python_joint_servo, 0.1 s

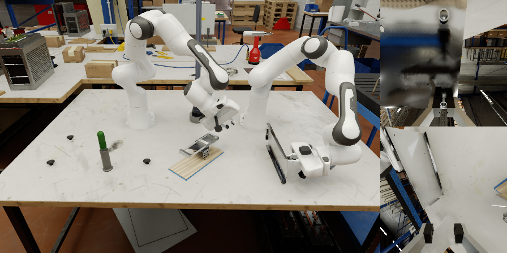R joints 35 18 26 126 105 16 -28, 365 155 178, 1 74 -67, -25 -65 -72, 30. L joints -60 47 38 113 45 78 37, 575 389 126, 0 -99 -13, 100 0 0, 9. Camera 1458 -22 805, -86 -1 -51, -2 100 0
right.servo_j([0.610, 0.312, 0.455, 2.201, 1.832, 0.279, -0.490])
right.gripper.move(0.030)
left.servo_j([-1.042, 0.828, 0.660, 1.976, 0.779, 1.358, 0.645])
left.gripper.move(0.009)

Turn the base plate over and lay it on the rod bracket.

right.servo_j([0.626, 0.425, 0.433, 2.059, 1.961, 0.343, -0.708])
left.servo_j([-1.069, 0.921, 0.655, 1.903, 0.771, 1.458, 0.647])
left.gripper.move(0.000)
